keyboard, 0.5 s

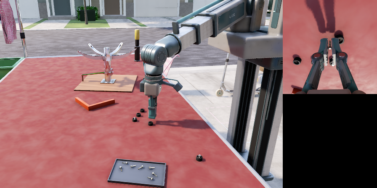R 43 419 869, -1 100 0, -25 0 -97, 6. Base. Camera 456, 0 36 93, 100 0 0

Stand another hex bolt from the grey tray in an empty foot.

> d4 f15 w18 e2 x6
